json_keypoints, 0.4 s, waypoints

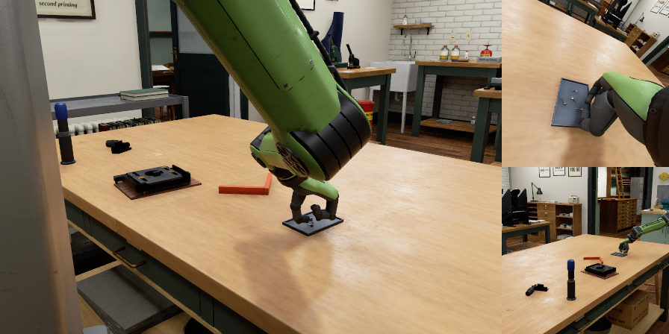R 395 -553 14, 14 -3 -99, -3 -100 2, 5, tips 18 33 106, 18 62 108, 6 43 74, -10 40 66. Base. Camera -325 -136 389, 89 -34 -29, -36 -93 -1
{"arm": {"points": [378.6, -549.8, 133.0, 395.6, -540.3, 14.0, 394.8, -565.5, 14.5], "thumb": [17.5, 32.5, 106.5], "index": [18.3, 62.3, 108.1], "middle": [6.1, 43.2, 74.2], "ring": [-9.7, 40.2, 66.0]}, "base": [0.0, 0.0, 0.000]}

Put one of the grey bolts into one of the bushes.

{"arm": {"points": [382.1, -551.5, 124.1, 399.7, -540.0, 5.2, 398.9, -565.6, 5.4], "thumb": [17.6, 32.2, 106.5], "index": [18.3, 62.5, 108.1], "middle": [6.0, 43.2, 74.3], "ring": [-9.7, 40.2, 66.1]}, "base": [-0.3, 0.0, 0.000]}
